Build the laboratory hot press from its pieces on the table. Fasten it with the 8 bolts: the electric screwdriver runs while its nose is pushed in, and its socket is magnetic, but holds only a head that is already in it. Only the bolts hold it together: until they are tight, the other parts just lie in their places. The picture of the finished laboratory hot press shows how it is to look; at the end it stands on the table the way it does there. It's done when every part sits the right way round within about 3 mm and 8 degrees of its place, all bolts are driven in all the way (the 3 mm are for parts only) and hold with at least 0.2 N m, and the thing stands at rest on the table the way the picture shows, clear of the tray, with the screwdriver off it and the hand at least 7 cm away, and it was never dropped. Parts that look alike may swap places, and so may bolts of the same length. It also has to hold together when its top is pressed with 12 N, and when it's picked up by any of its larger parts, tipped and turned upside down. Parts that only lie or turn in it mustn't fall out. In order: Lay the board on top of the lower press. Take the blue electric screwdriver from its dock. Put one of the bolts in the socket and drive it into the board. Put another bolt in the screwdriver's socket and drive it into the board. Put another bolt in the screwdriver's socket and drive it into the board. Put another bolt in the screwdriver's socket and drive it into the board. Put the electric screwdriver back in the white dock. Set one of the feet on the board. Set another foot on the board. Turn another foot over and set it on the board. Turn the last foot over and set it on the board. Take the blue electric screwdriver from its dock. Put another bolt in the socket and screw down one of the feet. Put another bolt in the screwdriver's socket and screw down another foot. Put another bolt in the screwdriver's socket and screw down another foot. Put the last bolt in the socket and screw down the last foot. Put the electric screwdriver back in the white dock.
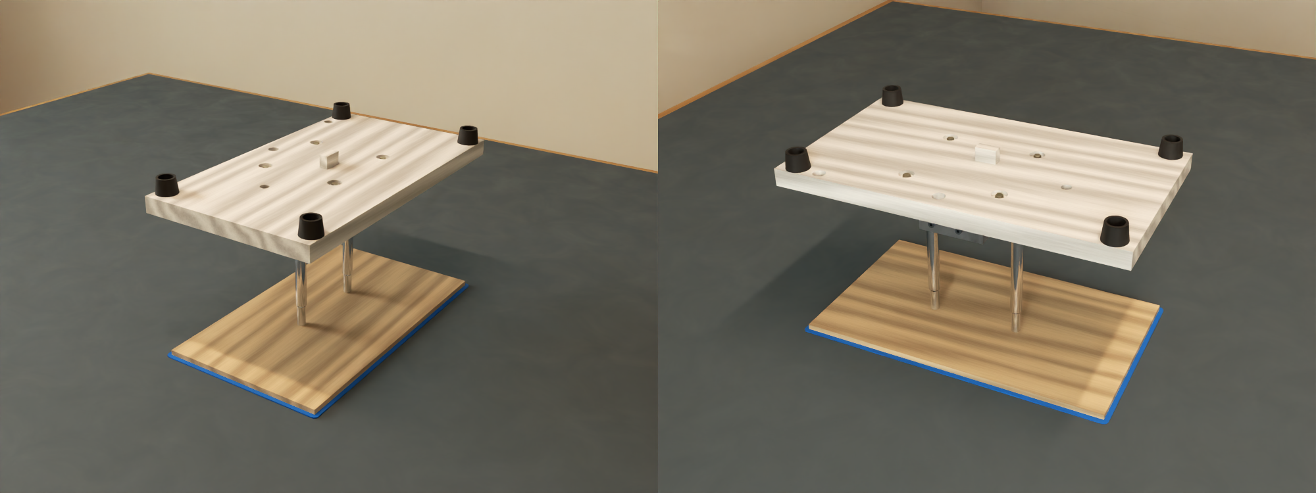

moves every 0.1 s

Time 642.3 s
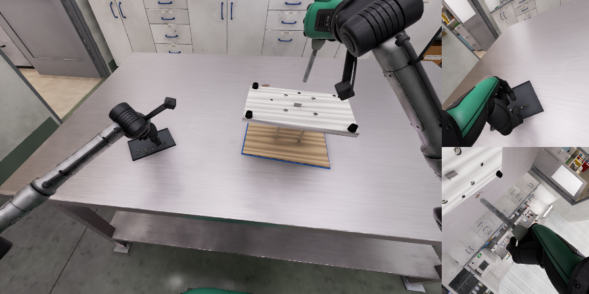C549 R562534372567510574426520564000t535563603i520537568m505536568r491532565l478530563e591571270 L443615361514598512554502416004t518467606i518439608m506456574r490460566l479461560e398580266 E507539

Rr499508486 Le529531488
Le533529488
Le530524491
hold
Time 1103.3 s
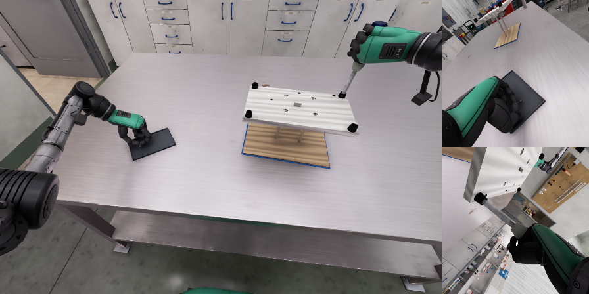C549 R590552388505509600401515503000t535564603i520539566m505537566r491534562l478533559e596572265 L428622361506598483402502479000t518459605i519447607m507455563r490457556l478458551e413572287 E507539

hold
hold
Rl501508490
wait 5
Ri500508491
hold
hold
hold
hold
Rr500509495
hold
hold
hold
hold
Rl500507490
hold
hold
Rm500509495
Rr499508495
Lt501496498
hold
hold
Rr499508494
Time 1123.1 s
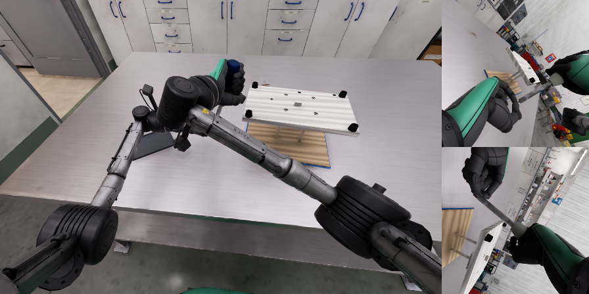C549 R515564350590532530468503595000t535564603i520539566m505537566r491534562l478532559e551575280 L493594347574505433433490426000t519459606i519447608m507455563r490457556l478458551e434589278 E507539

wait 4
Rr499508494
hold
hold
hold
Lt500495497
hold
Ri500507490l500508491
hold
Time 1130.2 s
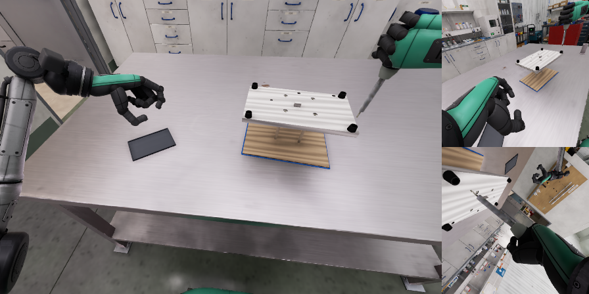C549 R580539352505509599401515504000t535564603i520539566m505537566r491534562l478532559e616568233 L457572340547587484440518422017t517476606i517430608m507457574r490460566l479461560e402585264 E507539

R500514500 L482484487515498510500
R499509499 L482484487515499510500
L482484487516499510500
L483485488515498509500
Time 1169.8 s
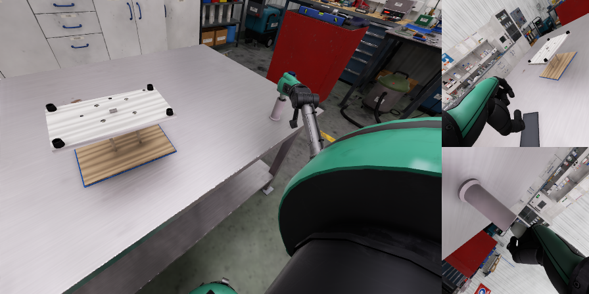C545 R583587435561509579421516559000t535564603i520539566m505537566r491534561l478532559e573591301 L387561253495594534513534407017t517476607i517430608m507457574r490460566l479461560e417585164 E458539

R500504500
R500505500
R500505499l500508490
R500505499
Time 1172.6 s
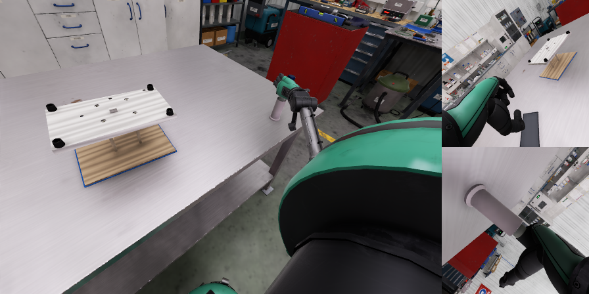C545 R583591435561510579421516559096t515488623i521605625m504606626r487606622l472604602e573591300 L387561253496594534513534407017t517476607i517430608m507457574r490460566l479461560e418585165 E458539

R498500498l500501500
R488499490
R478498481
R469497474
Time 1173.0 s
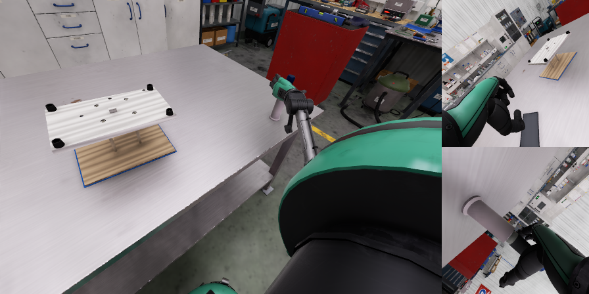C545 R577590429561510579421516559096t515488623i521605625m504606626r487607622l472605602e570595297 L387561253495594534513534407017t517476606i517430608m507457574r490460566l479461560e417585164 E458539

R465494471
R465486471e471517480
R468478474
R477472482
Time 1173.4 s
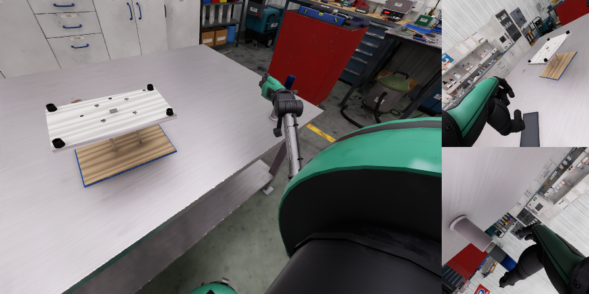C545 R564585418561510579421515559096t515488623i521605625m504606626r487607622l472605602e559602288 L387561253495594534513534407017t517476606i517430608m507457574r490460566l479461560e417585165 E458539

R487470490501500500500
R493474495
R496481497
R498489499
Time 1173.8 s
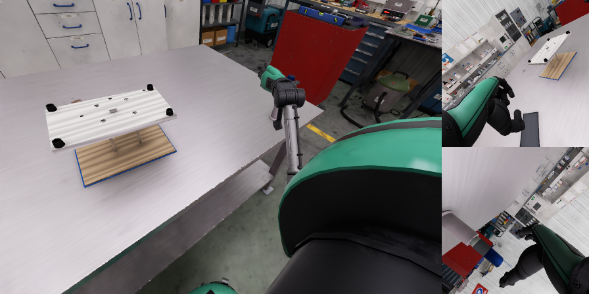C545 R560574415561509579421515559096t515488623i521605625m504606626r487607622l472605602e558601289 L387561253495594534513534407017t517476607i517430608m507457574r490460566l479461560e417585165 E458539

hold
hold
hold
hold
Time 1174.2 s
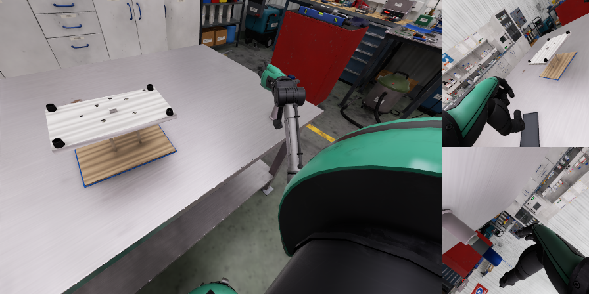C545 R560574415561509579421515559096t515488623i521605625m504606626r487607622l472605602e558601290 L387561253495594534513534407017t517476607i517430608m507457574r490460566l479461560e417585165 E458539

hold
hold
hold
hold
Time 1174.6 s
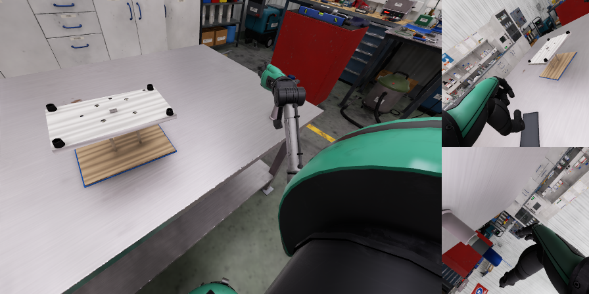C545 R560574415561509579421515559096t515488623i521605625m504606626r487607622l472605602e558601290 L387561253495594534513534407017t517476607i517430608m507457574r490460566l479461560e417585165 E458539

done
